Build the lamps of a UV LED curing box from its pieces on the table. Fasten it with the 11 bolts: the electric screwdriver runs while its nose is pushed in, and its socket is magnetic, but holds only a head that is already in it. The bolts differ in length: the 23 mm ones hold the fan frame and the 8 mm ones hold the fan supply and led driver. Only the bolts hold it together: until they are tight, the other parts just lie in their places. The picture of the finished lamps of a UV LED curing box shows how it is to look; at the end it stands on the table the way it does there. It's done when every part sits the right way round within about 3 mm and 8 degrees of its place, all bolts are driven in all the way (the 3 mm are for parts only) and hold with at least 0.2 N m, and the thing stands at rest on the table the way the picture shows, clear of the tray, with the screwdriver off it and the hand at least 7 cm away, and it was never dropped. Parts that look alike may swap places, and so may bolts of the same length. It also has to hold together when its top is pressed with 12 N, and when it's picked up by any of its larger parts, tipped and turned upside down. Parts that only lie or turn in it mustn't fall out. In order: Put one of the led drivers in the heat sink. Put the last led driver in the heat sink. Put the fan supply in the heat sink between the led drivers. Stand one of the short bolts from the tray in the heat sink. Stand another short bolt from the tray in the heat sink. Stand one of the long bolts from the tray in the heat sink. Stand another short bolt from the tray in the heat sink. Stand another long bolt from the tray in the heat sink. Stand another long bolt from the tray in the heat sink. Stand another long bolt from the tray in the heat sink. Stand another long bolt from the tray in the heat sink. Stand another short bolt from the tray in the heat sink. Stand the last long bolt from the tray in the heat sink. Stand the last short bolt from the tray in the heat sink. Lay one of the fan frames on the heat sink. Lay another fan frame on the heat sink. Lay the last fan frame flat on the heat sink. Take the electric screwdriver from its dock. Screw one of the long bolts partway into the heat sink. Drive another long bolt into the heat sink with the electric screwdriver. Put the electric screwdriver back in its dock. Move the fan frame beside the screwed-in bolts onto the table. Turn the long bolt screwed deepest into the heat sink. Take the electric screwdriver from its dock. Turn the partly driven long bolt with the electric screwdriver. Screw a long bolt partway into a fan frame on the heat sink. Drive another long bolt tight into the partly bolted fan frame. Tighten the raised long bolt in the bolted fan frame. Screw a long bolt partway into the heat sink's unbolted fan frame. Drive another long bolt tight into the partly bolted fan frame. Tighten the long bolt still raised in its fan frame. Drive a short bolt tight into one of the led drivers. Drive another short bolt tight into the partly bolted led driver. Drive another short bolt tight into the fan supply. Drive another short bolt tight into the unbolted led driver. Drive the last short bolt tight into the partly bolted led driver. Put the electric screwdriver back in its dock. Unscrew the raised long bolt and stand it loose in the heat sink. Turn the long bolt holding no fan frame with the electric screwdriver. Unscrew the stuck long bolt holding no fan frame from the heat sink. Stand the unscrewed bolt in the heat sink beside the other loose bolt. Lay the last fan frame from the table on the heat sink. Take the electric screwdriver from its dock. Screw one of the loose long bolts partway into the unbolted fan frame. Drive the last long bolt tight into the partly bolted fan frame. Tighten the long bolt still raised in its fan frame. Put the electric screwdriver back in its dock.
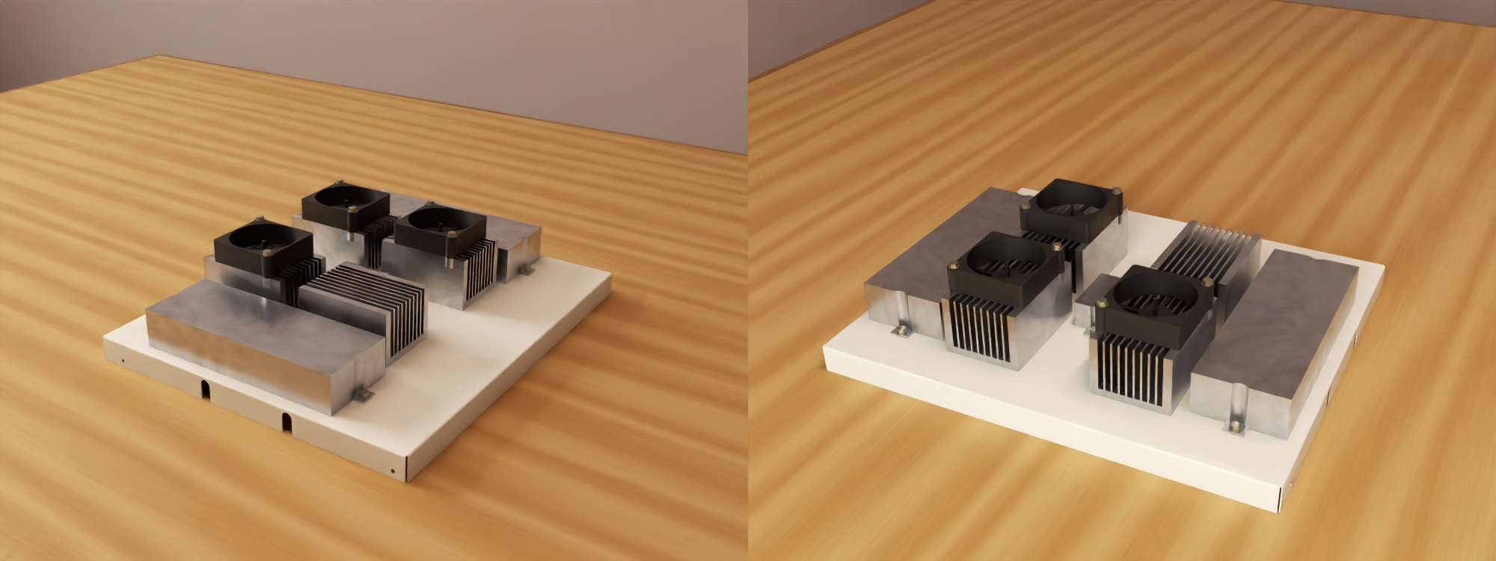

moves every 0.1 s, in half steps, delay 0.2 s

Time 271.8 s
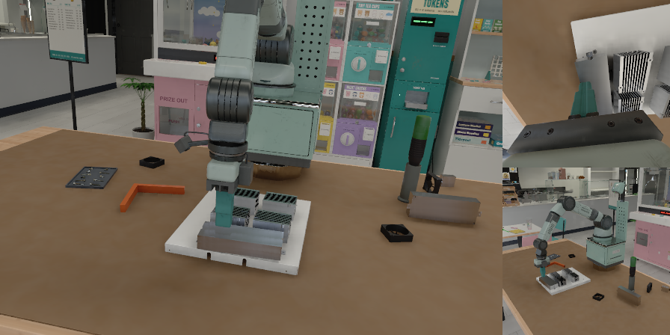C519 R491588420500600500517500599000e497469474

R485510486500502500500
R482520484500504500500
R479532480
R481540486500504500500
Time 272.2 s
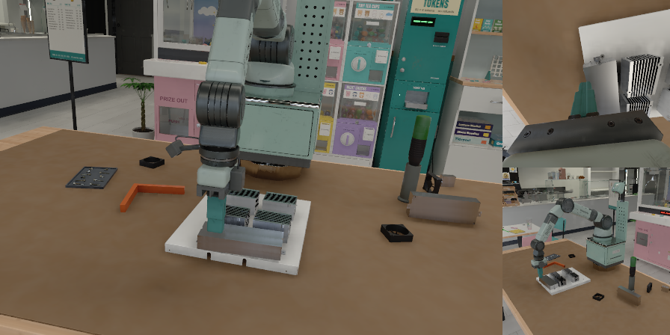C519 R488589417500600500519500598000e495473473

R491538494
R499526503
R503512512
hold
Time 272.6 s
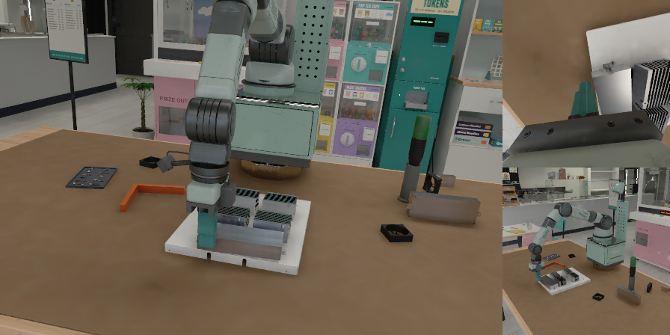C519 R485597414500600500521500598000e494480470

R501498504
hold
hold
hold
